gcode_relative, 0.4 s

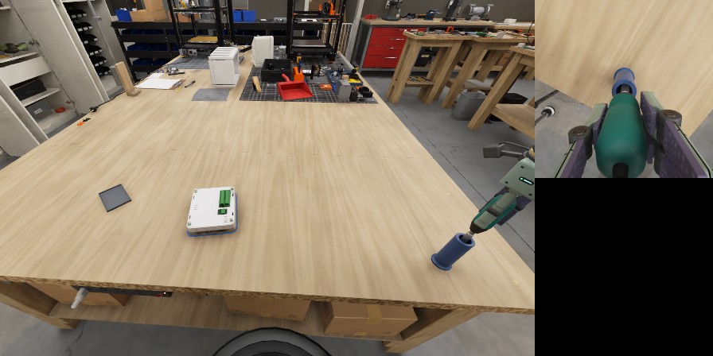R 552 -459 199, 0 1 -100, 49 -87 0, 33. Base. Camera 240 4 565, 75 3 -66, 5 -100 0

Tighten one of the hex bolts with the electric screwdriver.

G91 G1 X0.8 Y-0.5 Z57.8 A0.0 B0.0 C0.0 S0.0
